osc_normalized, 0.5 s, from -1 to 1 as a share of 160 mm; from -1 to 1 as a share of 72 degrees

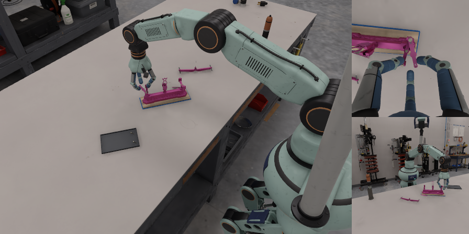R 659 18 86, 0 0 -100, 87 49 -1, 32, tips 0 -24 146, 21 12 146, -20 12 146. Base. Camera -14 649 836, 42 -54 -73, -79 -61 -1

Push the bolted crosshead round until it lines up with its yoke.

[0.000, 0.000, 0.000, 0.000, 0.000, 0.000, 0.56, 0.000, 0.000, 0.000, 0.001, 0.007, -0.002, 0.000, 0.000, 0.000, 0.000, 0.000, 0.000]
